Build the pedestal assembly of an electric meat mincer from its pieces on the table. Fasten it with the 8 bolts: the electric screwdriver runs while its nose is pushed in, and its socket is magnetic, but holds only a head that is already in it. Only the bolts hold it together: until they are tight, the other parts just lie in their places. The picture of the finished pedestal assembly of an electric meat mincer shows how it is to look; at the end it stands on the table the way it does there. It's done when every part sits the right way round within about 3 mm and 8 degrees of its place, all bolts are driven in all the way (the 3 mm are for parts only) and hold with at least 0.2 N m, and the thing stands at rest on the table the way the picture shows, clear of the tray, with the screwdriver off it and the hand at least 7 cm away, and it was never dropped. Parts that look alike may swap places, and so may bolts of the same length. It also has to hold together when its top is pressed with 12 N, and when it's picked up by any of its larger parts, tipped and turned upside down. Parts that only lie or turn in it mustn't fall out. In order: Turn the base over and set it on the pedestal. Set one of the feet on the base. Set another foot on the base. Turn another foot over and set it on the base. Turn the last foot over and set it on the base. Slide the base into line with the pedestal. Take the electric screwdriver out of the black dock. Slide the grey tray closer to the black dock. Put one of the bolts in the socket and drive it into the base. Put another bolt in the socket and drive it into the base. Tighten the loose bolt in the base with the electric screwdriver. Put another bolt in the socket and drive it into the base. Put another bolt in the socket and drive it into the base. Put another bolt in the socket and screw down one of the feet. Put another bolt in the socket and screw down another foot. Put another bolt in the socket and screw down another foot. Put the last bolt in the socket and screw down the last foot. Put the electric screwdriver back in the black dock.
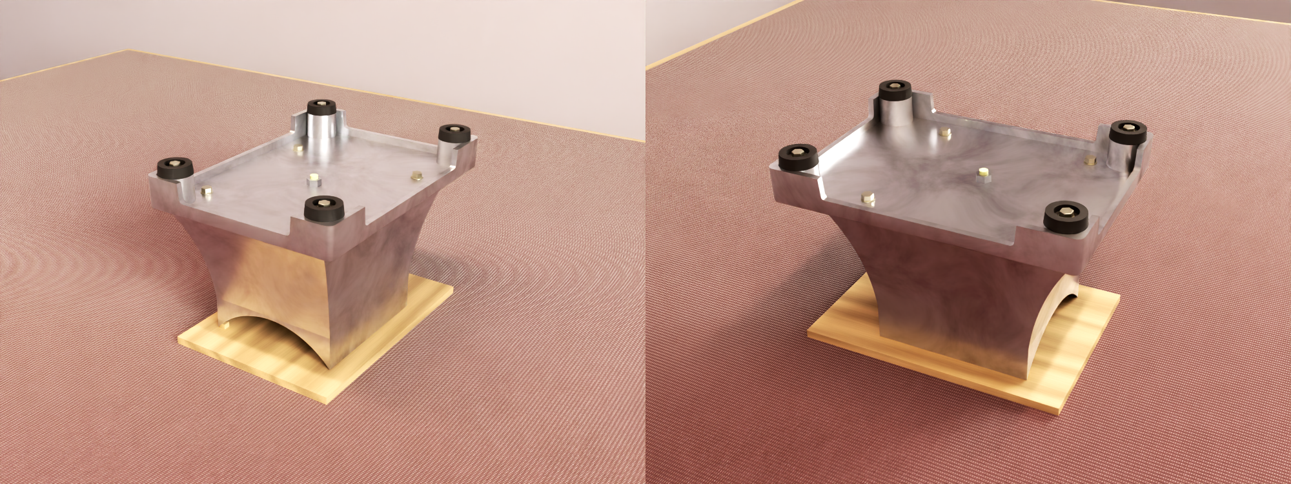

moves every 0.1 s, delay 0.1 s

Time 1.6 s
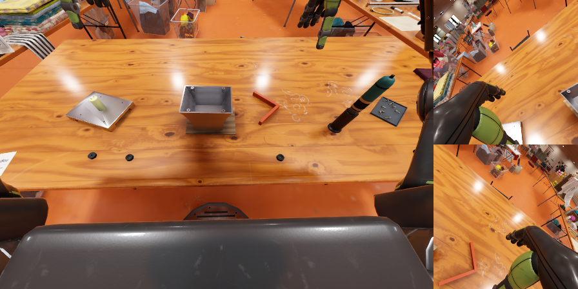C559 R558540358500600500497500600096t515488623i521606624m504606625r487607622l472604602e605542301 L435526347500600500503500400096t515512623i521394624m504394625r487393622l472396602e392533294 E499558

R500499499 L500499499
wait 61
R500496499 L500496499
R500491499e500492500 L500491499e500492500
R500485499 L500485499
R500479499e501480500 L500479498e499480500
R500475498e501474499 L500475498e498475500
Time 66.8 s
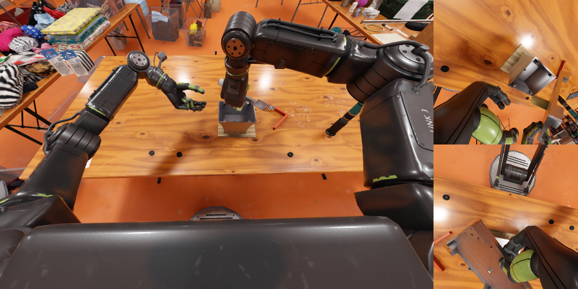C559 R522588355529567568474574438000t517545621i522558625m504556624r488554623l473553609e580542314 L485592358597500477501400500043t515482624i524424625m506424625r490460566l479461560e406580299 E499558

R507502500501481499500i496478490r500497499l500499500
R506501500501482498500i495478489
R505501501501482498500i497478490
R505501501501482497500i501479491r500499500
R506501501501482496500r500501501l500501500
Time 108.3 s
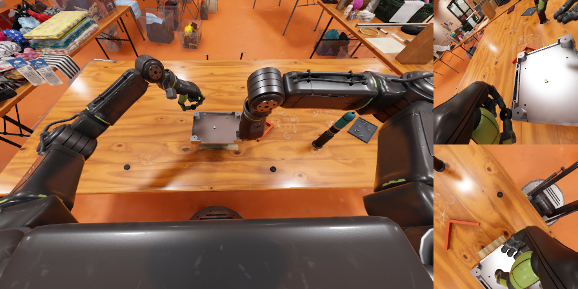C559 R525597334486562577523578442031t514524624i521570626m504571625r487571622l473573609e596550308 L474610364500600500415500448010t517470606i518435607m507455563r490457556l478459551e404580298 E499558

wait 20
L503503497
L506507495
L507509495500500499500
L506509496
L504508497
L502505498
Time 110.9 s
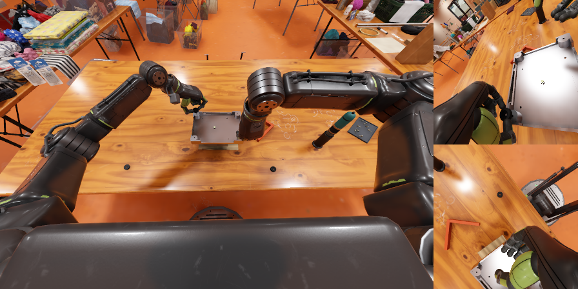C559 R525597334486562577523578442031t514524624i521570626m504571625r487571622l473573609e596550308 L476614363501600500415500448010t517470606i518435607m507455563r490457556l478459551e405582297 E499558

L500504499
L500503499
L500502499
hold
hold
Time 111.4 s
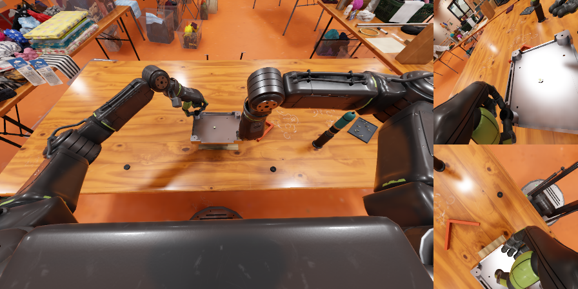C559 R525597334486562577523578442031t514524624i521570626m504571625r487571622l473573609e596550308 L477617362501600500415501448010t517470606i518435607m507455563r490457556l478459551e405583297 E499558

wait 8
Lt500497499i500503499
Lt501500500i500501500
Lt500502500i500498500
Lt500504502i500496500
Lt499504501
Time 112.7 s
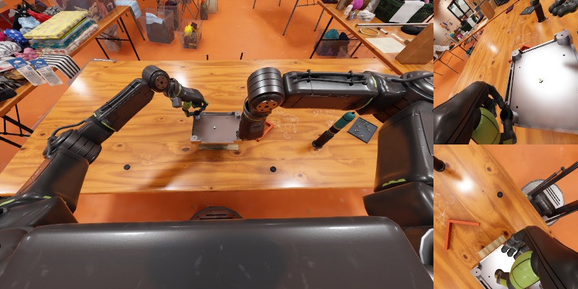C559 R525597334486562577523578442031t514524624i521570626m504571625r487571622l473573609e596550308 L477617362501600500415501448012t518472606i518434607m507455563r490457556l478459551e405583297 E499558

Lt499503500m500501503r500501502l500501502
Lm500501506r501502506l500501504
Lm500500506r501503507l501502505
Lt500503499i499496500m500500506r500501506l501501505
Lm500501505r500500504l501501504
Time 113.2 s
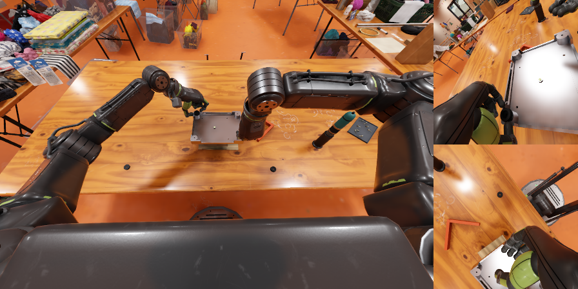C559 R525597334486562577523578442031t514524624i521570626m504571625r487571622l473573609e596550308 L477617362501600500415501448017t517476607i518431607m507456569r490460563l479461556e405583297 E499558

hold
Lt500501500m500500502
Ll500500501
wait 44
Ri500501500
Rt501494501i500507501m501494497r500498499
Rt500483502i498519502m501479483r501484490l501491498
Rt500473501i496528500m502476467r502473473l505473485
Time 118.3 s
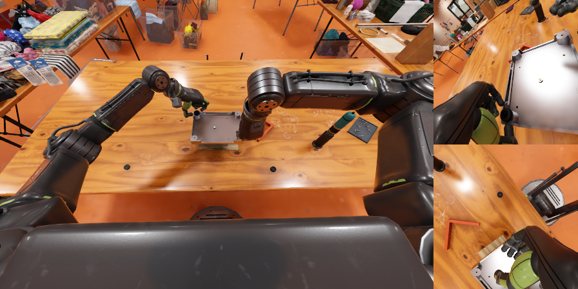C559 R525597334486562577523578442035t515520625i520575626m504566623r487569621l473573609e596550308 L477617362501600500415501448021t517479606i517427607m507456574r490459565l479461560e405583297 E499558

Rt500472498i495526497m502483459r502474456l507467467
Rt501481497m501493472r502488460l504479458
Rm500499485r501498475
Rm500499494l500501485
Rm500500497
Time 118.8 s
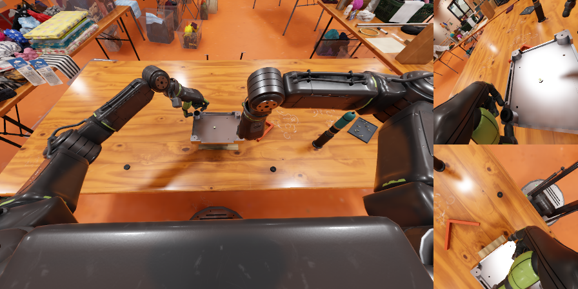C559 R525597334486562577523578442071t515488623i515605624m506544577r490540568l479538564e596550308 L477617362501600500415501448021t517479606i517427607m507456574r490459565l479461560e405583297 E499558

Rr500500499l500501497
Rr500500499
Rt500506501i500488501l500500499
Rt500511501i500483498
Rt500513501i500485495
Rt500511497i501485483
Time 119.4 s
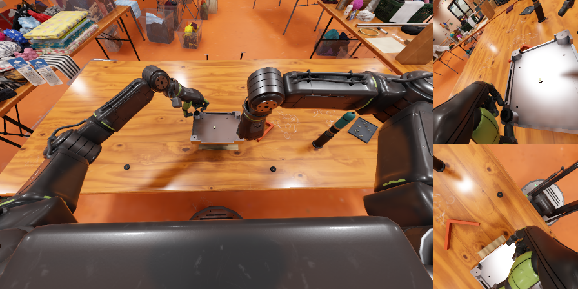C559 R525597334486562577523578442055t516497624i515590623m506543575r490540566l479539560e596550308 L477617362501600500415501448021t517479606i517427607m507456574r490459565l479461560e405583297 E499558

Rt500511491i501488486
Rt500513483i501490490
Rt500510486i500498498
Rt500509493i500499500
Rt499503502i501494499m500500498r500500499l500500499
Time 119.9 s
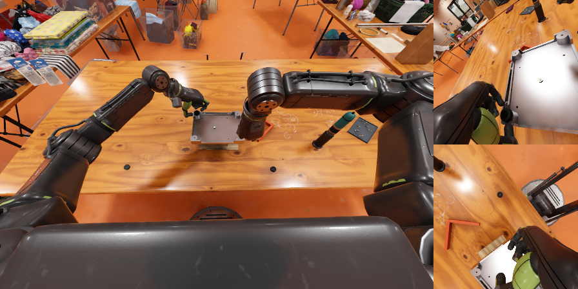C559 R525597334486562577523578442028t516516608i516574608m506543575r490540566l479539559e596550308 L477617362501600500415501448021t517479606i517427607m507456574r490459565l479461560e405583297 E499558

Rt500509501i502487496m500500497r500500497l500500497
Rt501515497i503483493m500500497l501500497
Rt501516493i502487494m500500497r500500497l501501497
Rt501509494i500496499m500500497r500500497l501501498
Rt500490500i497515506m500500502r500500502l500499502
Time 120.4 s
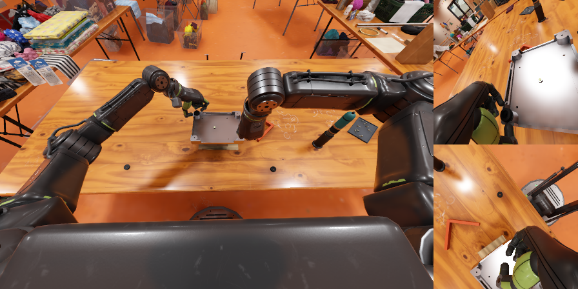C559 R525597334486562577523578442004t516532606i519558602m506543571r490540563l479540556e596550308 L477617362501600500415501448021t517479606i517427607m507456574r490459565l479461560e405583297 E499558

Rm500500502r500500502l500499504
Rm500500502
Rm500500503r500500502
hold
Rt500499500
